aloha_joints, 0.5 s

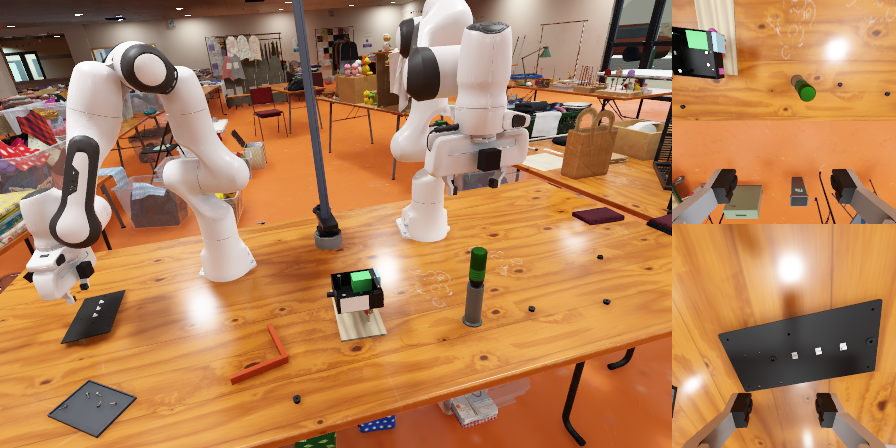R joints -21 6 -45 155 21 20 -167, 206 -737 105, 5 0 -100, -99 14 -5, 54. L joints 11 -5 6 117 1 68 17, 568 200 381, 0 0 -100, 0 100 0, 80. Camera 1190 -217 651, -88 19 -43, 24 97 -7
[0.191, -0.080, 0.111, 2.034, 0.010, 1.186, 0.299, 1.00, -0.366, 0.108, -0.784, 2.711, 0.368, 0.353, -2.923, 0.68]

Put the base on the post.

[0.191, -0.080, 0.111, 2.033, 0.009, 1.187, 0.299, 1.00, -0.478, 0.145, -0.695, 2.753, 0.503, 0.288, -3.253, 0.68]
